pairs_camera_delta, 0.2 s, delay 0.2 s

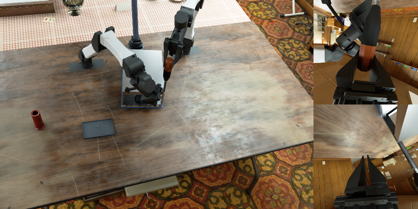R -11 -3 1508, 60 53 60, 28 -84 46, 10. L 52 -174 1437, -33 89 -32, 95 30 -12, 34. Camera 2071, 9 -62 -78

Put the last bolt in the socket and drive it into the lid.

R: position x=+0 y=+0 z=+0 rotation rx=-0.1 ry=+0.1 rz=+0.0 | L: position x=-1 y=-2 z=-2 rotation rx=-0.2 ry=+0.6 rz=+0.3 grip=-11
